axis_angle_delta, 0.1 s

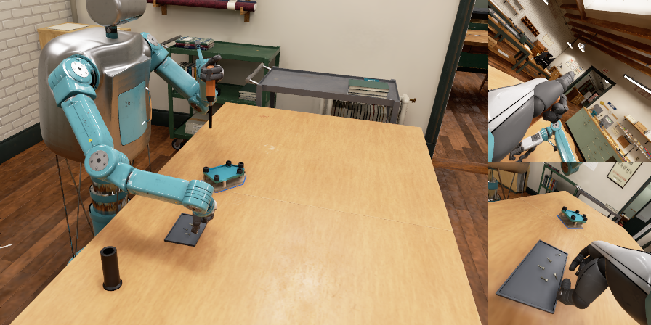R 506 -315 35, -20 7 -98, 16 99 4, 11, tips 17 28 107, 17 65 108, 7 44 74. L 429 -121 441, -27 -96 8, -96 26 -4, 0, tips 66 -94 79, 22 -36 64, 5 -34 62. Base. Camera 862 -1297 783, -21 87 -45, 97 25 4

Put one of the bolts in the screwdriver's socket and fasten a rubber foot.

right position: -0.2 0.1 -0.2; rotation: -0.01 -0.02 -1.00 0.2; gripper: 1.1; thumb: 0.0 0.1 0.1; index: 0.0 0.0 0.0; middle: 0.0 0.0 0.0
left position: 0.0 0.0 0.0; rotation: 0.93 -0.37 0.02 0.3; thumb: -0.2 -0.1 0.0; index: 0.0 -0.4 -0.5; middle: 0.0 -0.5 -0.7
